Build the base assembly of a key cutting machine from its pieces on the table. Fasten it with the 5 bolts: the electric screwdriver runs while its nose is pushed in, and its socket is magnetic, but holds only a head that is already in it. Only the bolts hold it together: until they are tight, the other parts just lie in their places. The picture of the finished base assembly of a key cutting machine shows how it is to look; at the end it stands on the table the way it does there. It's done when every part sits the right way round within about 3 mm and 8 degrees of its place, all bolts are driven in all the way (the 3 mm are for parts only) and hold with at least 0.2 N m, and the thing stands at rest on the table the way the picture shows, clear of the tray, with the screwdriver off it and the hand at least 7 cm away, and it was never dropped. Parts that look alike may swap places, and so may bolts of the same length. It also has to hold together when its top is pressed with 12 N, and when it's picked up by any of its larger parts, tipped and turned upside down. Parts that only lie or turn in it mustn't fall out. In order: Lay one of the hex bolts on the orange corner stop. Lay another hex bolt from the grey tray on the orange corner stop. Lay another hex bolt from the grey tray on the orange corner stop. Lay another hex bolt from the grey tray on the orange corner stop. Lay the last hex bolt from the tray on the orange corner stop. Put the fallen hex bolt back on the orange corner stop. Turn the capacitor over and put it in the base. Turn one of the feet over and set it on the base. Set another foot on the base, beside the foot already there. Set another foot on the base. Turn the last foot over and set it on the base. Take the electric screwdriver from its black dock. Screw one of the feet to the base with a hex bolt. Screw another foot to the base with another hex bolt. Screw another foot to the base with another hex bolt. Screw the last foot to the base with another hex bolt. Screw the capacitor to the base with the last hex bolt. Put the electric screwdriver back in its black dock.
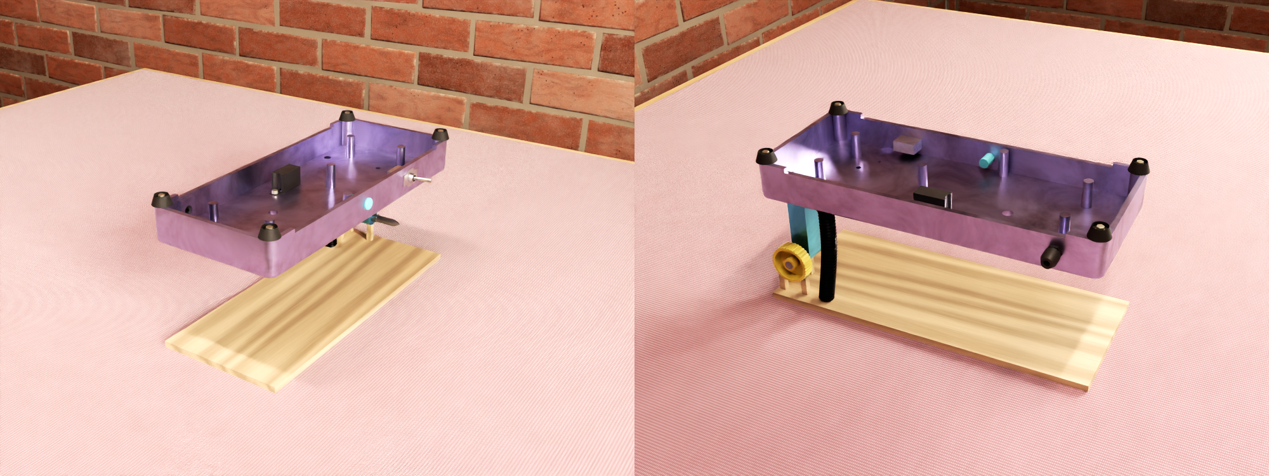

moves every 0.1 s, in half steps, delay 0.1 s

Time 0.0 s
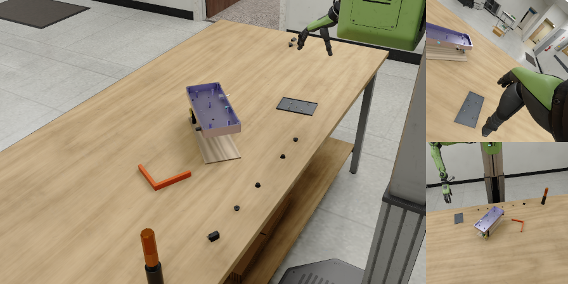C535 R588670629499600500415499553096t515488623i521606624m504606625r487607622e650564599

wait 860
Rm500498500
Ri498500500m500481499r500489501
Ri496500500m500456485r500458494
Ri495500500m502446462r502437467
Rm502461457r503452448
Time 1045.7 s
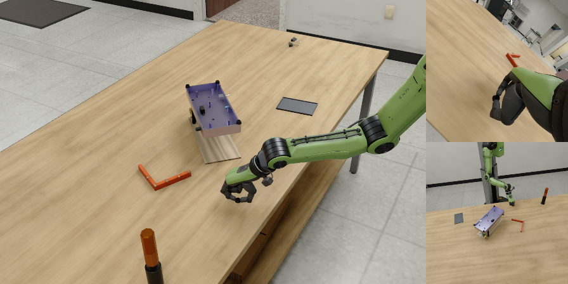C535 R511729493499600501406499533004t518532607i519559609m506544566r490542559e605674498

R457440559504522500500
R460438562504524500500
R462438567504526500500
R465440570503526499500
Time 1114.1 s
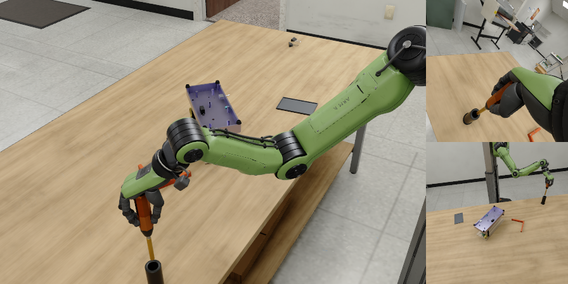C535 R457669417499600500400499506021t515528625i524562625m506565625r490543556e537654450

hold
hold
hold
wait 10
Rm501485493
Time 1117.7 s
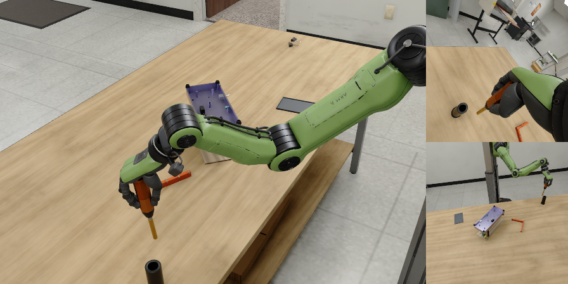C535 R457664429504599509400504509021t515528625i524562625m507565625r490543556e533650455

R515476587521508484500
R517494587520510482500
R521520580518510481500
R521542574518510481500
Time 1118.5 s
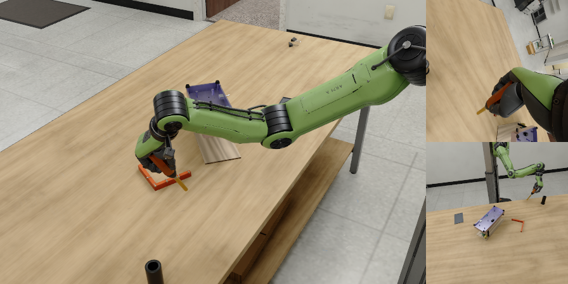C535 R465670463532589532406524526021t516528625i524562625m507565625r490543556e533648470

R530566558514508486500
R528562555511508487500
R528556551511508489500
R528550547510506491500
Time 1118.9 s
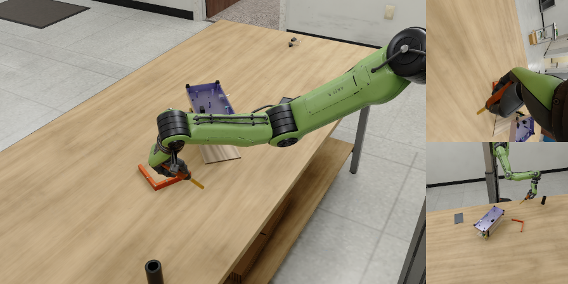C535 R471685476543582538411531534021t516528625i524562625m507565625r490543556e538651477

R525542541509504493500
R521534536507504492500
R517526530507504494500
R513516522505502498500
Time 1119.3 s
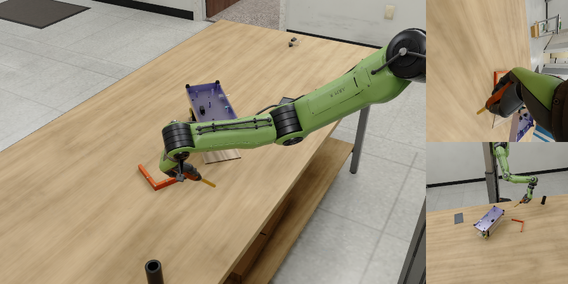C535 R477695486550576541415534540021t516528625i524562625m507565625r490543556e541653481

R507506509503500499500
R502498501
hold
hold
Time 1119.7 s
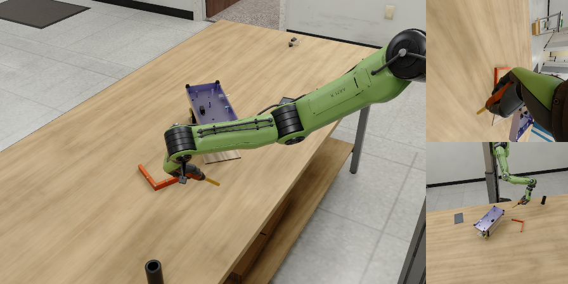C535 R479697489552574542416535541021t516528625i524562625m507565625r490543556e542654482

hold
hold
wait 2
B503500499
R503498503500502500500 B509500495
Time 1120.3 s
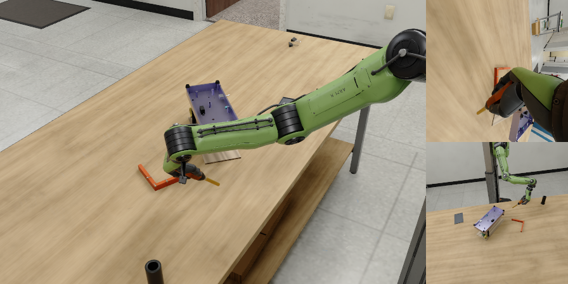C535 R479697489552574542416535541021t516528625i524562625m507565625r490543556e542654482

R503500510503504499500 B519500488
R502502518504504500500 B528499480
R502502524505506498500 B537499472
R505502527505508498500 B545498468
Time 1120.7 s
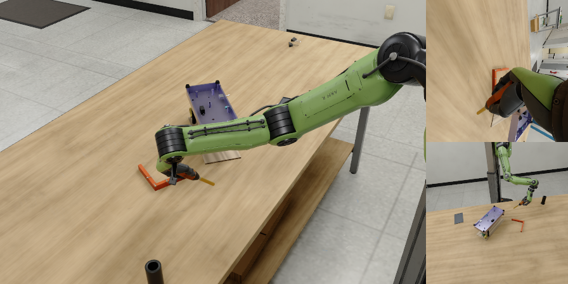C535 R473697490554573541418534546021t516528625i524562625m507565625r490543556e537653480

R504502523504506500500 B552497465
R504502518504504500500 B557497463
R502500511 B562497463
R500500504501502498500 B565496461
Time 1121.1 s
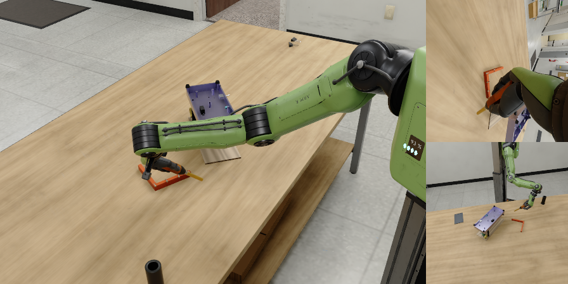C535 R461698497560572536425533558021t516528625i524562625m507565625r490543556e524652479

R502500505501502498500 B568496460
B569496462
R499498497 B568496464
R498496495500498500500 B566496466
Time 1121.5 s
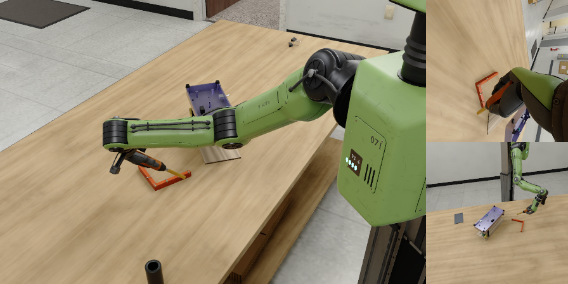C535 R446698503564571528434534567021t516528625i524562625m507565625r490543556e505652477

R498496493499498502500t501530489 B563496469
R497496490499498502500 B558497472
R495498490497496501500 B552497476
R494496487497496501500 B545498479
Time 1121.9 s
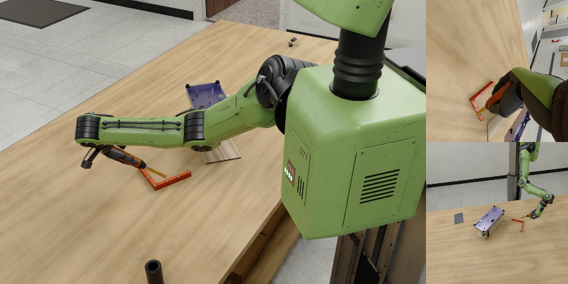C535 R430698507566572522439534572021t516528625i524562625m507565625r490543556e488652476

R493494489 B537498484
R494494487497496501500 B529498488
R494494487497496501500 B520498492
R493494485499496504500 B510498497
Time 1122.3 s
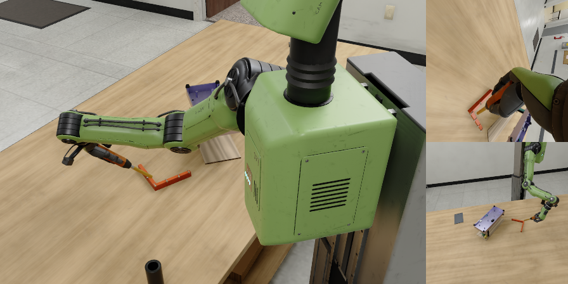C535 R420698508566573518441535573021t516528625i524562625m507565625r490543556e476653475

R492494482499494504500 B503499504
R489494477497494503500 B500499514
R482494468494492504500 B499499527
R473494458492490504500 B499499541
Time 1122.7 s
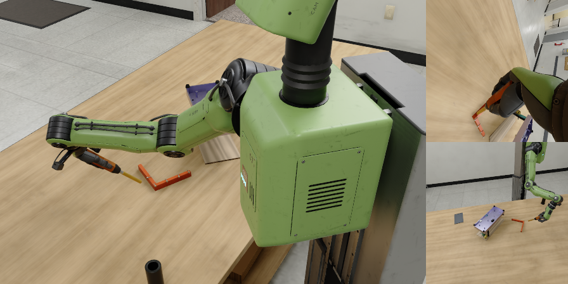C535 R412697499563575521435535568021t516528625i524562625m507565625r490543556e471654472

R471494453492488504500 B500499553
R475494452492486504500 B500499563
R482494457493488502500 B500499569
R489496466493492502500 B500499570
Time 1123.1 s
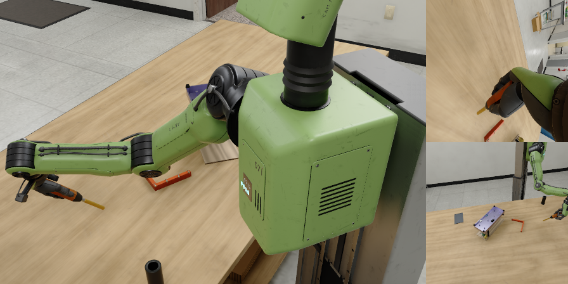C535 R391697465554578532419537546021t516528625i524562625m507565625r490543556e457655456

R494498481 B501499568
R500498496 B501498563
R503498510502502501500 B501498555
R505498526504506500500 B500498543
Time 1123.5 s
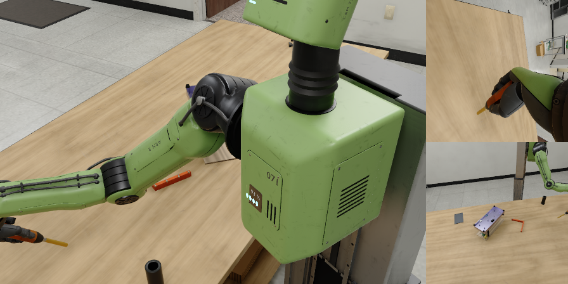C535 R378696430545579542411537526020t516528625i524562625m507565625r490543556e445656434

R506500541506510500500 B500498529
R506502551508512501500 B501498513
R506502558511514500500
R505502551509512499500
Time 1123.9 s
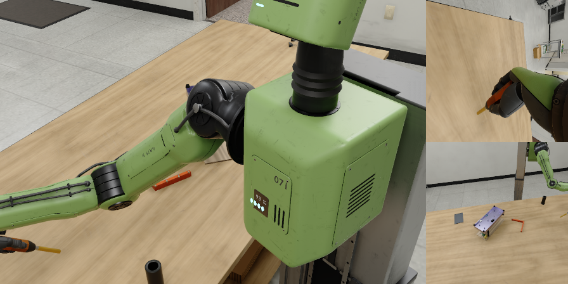C535 R376697428545576546411536528020t516528625i524562625m507565625r490543556e441655429

R503500531
R504498512502502501500
R503496503502502501500
hold
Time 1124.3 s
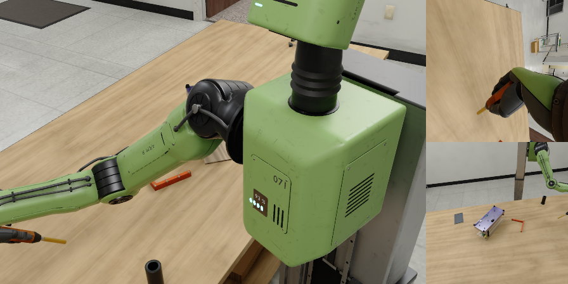C535 R377697434548574547413535534020t516528625i524562625m507565625r490543556e441654432

R499498502
hold
hold
B500500500
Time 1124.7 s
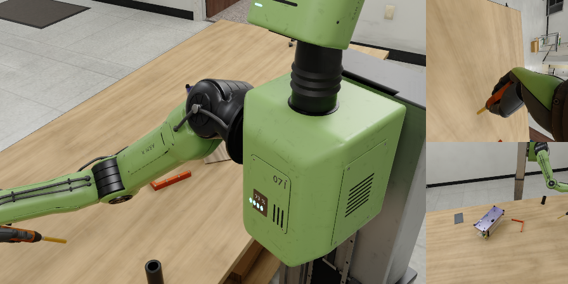C535 R377697434548574547413535534020t516528625i524562625m507565625r490543556e441653432

hold
hold
hold
R504500506503500499500
R508504524506502496500
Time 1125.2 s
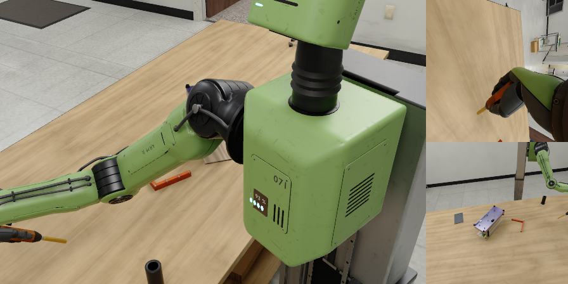C535 R377697434548574547413535534020t516528625i524562625m507565625r490543556e441653432

R516508544509506493500
R520512561512508490500
R524514573515508488500
R528512581516508487500
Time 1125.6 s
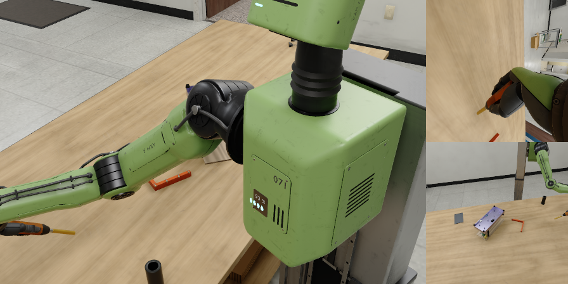C535 R379699441552570549415537538020t516528625i524562625m507565625r490543556e442653436

R534510585518508485500
R536506588518508485500
R537502589518508485500
R537496589518508485500
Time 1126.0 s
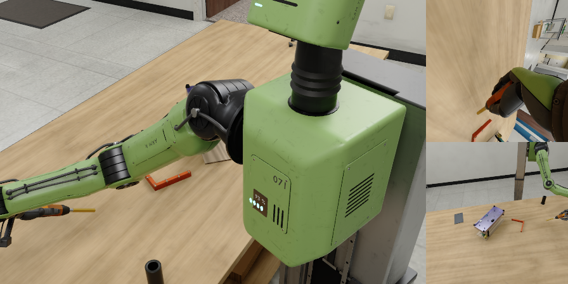C535 R387701462563556553423540550020t516528625i524562625m507565625r490543556e444651443

R537492589518510485500
R538488587518510487500
R539484585519508488500
R537480578517508489500
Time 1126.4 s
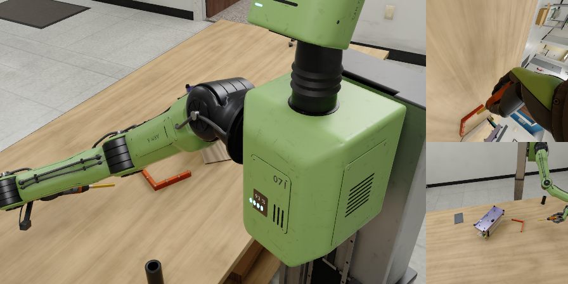C535 R396700481573541555431540560020t516528625i524562625m507565625r490543556e445648449

R532478569515508488500
R528480557512506492500
R524482545511506493500
R521484536508506495500
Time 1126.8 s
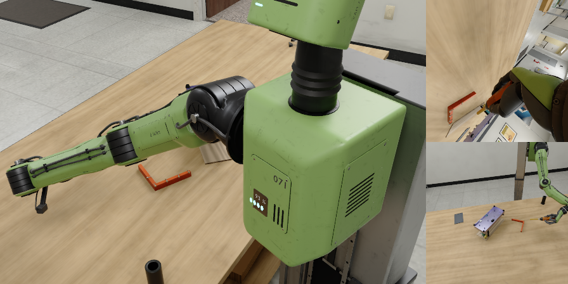C535 R403695497579529555438538569020t516528625i524562625m507565625r490543556e447645455

R514488525506504496500
R508494512
hold
hold
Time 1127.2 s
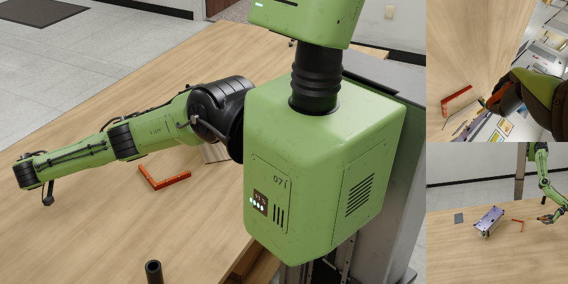C535 R406693503581524553442537572020t516528625i524562625m507565625r490543556e447644457

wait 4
R501500498
R501510498e500512500
R501526498e500528500
R500540500e499544502
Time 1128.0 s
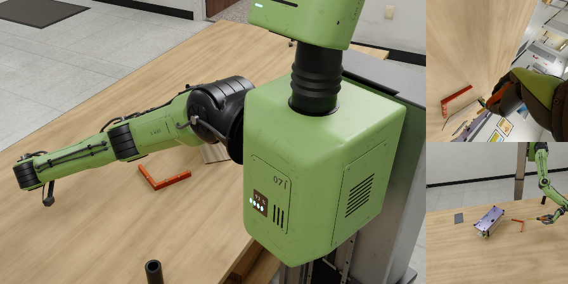C535 R406694503581524553441537572020t516528625i524562625m507565625r490543556e447645457

R498550499e499554502
R498556499e499560502
R501558498e499566502
R498556499e499568504
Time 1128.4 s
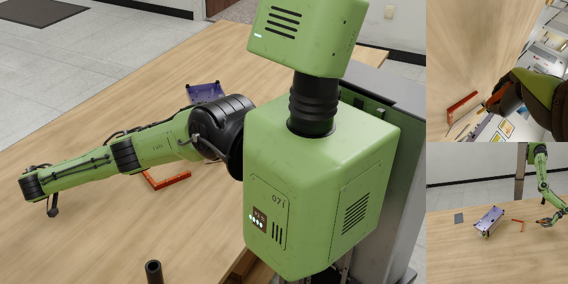C535 R406705503581525554441537572020t516528625i524562625m507565625r490543556e447655456

R498550499e498566506
R496540499e497560507
R496526500e497546507
Re498528506
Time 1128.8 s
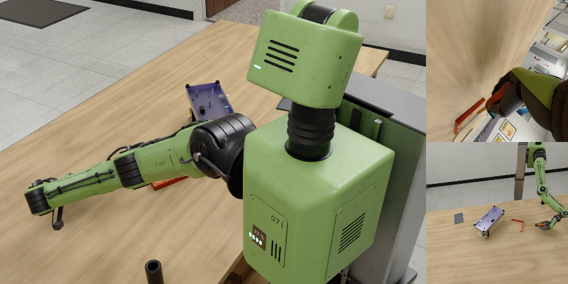C535 R406717502580525554441538571020t516528625i524562625m507565625r490543556e448665456

hold
hold
hold
hold
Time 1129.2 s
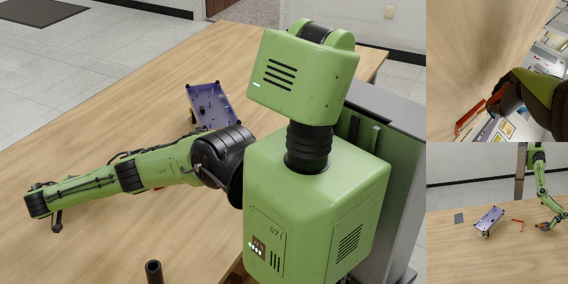C535 R406718503581524554441537572020t516528625i524562625m507565625r490543556e447669457

R503500499
hold
hold
hold
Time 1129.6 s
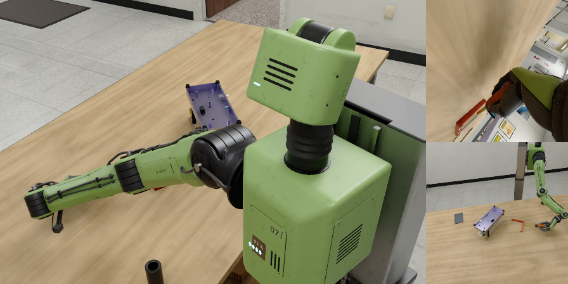C535 R406718503581524553442537572020t516528625i524562625m507565625r490543556e447669457

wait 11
Ri498487495
hold
hold
hold
hold
hold
hold
Rt502529489
hold
hold
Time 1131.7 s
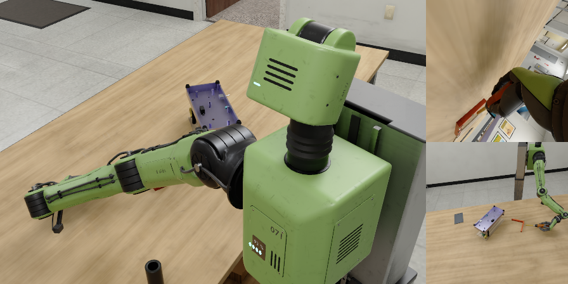C535 R406718503581524553442537572020t516528625i524562625m507565625r490543556e447669457

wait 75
Rt502530488
hold
hold
hold
